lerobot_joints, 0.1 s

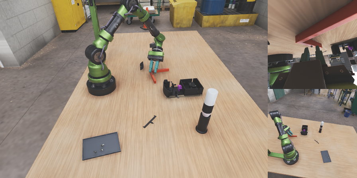R joints -39 43 -3 100 -52 93 -51, 309 112 43, -22 -69 -69, 95 -30 0, 22. Camera 260 -793 579, -7 80 -60, 100 5 -5
{"j1.pos": -38.7, "j2.pos": 43.2, "j3.pos": -2.9, "j4.pos": 99.5, "j5.pos": -52.3, "j6.pos": 93.4, "j7.pos": -50.6, "grip.pos": 24}

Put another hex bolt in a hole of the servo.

{"j1.pos": -45.0, "j2.pos": 55.6, "j3.pos": -7.8, "j4.pos": 88.2, "j5.pos": -62.7, "j6.pos": 114.1, "j7.pos": -60.7, "grip.pos": 24}
